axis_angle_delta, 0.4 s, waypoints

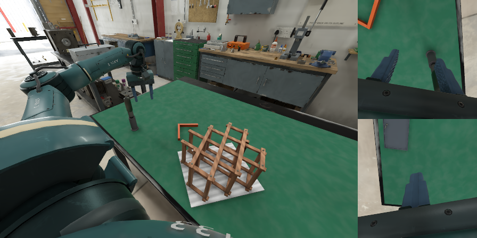R 399 -290 273, 0 0 -100, 94 34 0, 0. L 400 559 266, 0 1 -100, -87 50 0, 63. Base. Head 42 38. Camera 94 58 575, 59 53 -62, 67 -74 0

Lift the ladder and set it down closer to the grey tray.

right position: 0.0 0.0 0.0; rotation: 0.55 -0.24 0.80 0.1
left position: 2.6 -13.5 0.7; rotation: -0.57 -0.46 -0.68 0.7
head: -0.1 0.0
